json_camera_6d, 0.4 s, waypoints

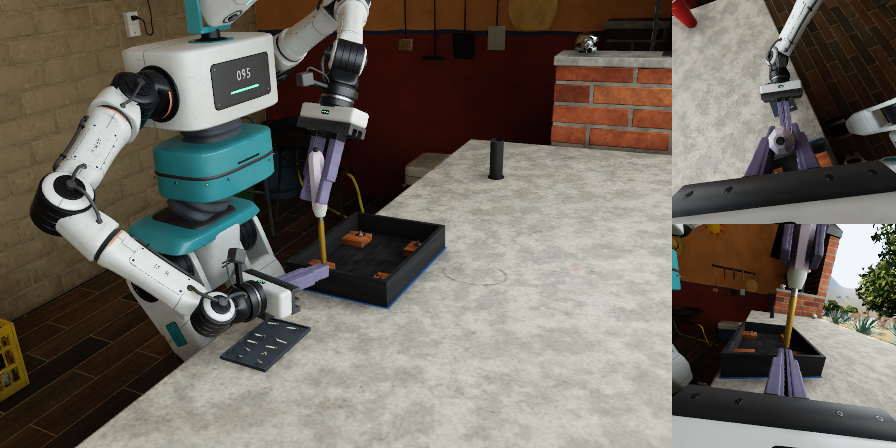R -30 91 1267, 67 -23 71, 74 21 -64, 2. L -40 -52 1209, -23 97 4, -75 -20 63, 28. Base. Camera 637, -5 -93 -38
{"right": {"position": [-0.030, 0.091, 1.267], "rotation": [0.006, -0.951, -0.310, 0.742, 0.212, -0.636], "gripper": 0.002}, "left": {"position": [-0.040, -0.052, 1.209], "rotation": [-0.623, -0.121, -0.773, -0.747, -0.203, 0.633], "gripper": 0.028}, "base": [0.000, 0.000, 0.000]}

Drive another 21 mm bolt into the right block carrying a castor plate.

{"right": {"position": [-0.030, 0.088, 1.267], "rotation": [-0.002, -0.949, -0.317, 0.743, 0.211, -0.635], "gripper": 0.000}, "left": {"position": [-0.040, -0.047, 1.212], "rotation": [-0.625, -0.119, -0.772, -0.745, -0.204, 0.635], "gripper": 0.000}, "base": [0.000, 0.000, 0.000]}
